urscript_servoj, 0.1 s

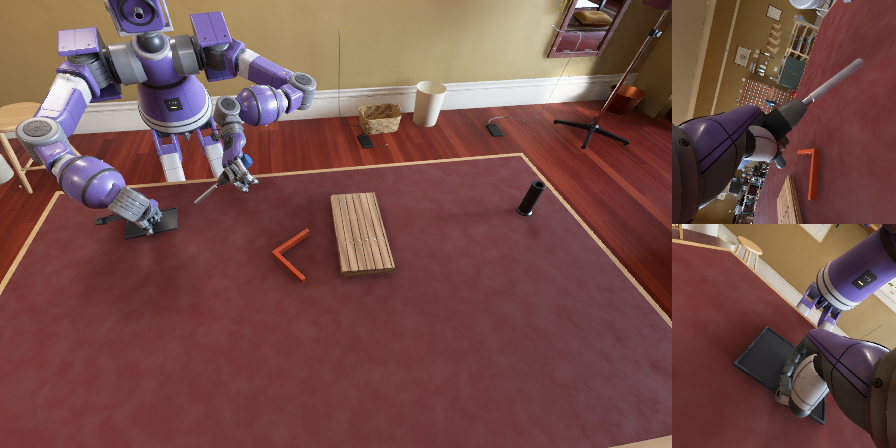R joints 113 27 -100 67 112 -100 -136, 489 -158 -2, 0 0 -100, -100 6 0, 0, tips 18 39 105, 19 55 106, 6 43 72, -10 40 64. L joints 97 50 -71 126 15 -77 34, 579 151 152, 53 36 -77, -79 54 -29, 0, tips 19 -68 114, 22 -74 125, 5 -42 121, -13 -61 121. Torso joints 331. Base. Camera 1361 67 789, -62 28 -73, 40 92 2
servoj([1.9655, 0.4739, -1.7387, 1.1772, 1.9603, -1.7515, -2.3802]) # right
rq_move(255) # right
set_thumb([0.018, 0.039, 0.105]) # right
set_index([0.019, 0.055, 0.106]) # right
set_middle([0.006, 0.043, 0.072]) # right
set_ring([-0.010, 0.040, 0.064]) # right
servoj([1.6873, 0.8705, -1.2360, 2.2054, 0.2699, -1.3371, 0.5951]) # left
rq_move(255) # left
set_thumb([0.019, -0.068, 0.114]) # left
set_index([0.022, -0.074, 0.125]) # left
set_middle([0.005, -0.042, 0.121]) # left
set_ring([-0.013, -0.061, 0.121]) # left
set_torso([0.331])
set_base([0.000, 0.000, 0.0000])

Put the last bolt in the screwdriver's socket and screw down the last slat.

servoj([1.9628, 0.4712, -1.7399, 1.1712, 1.9595, -1.7517, -2.3846]) # right
set_thumb([0.018, 0.042, 0.103]) # right
set_index([0.019, 0.053, 0.105]) # right
set_middle([0.006, 0.043, 0.069]) # right
set_ring([-0.010, 0.040, 0.061]) # right
servoj([1.6883, 0.8709, -1.2337, 2.2058, 0.2749, -1.3370, 0.5966]) # left
set_thumb([0.021, -0.088, 0.099]) # left
set_index([0.021, -0.063, 0.123]) # left
set_middle([0.005, -0.036, 0.118]) # left
set_base([0.000, 0.000, -0.0001])
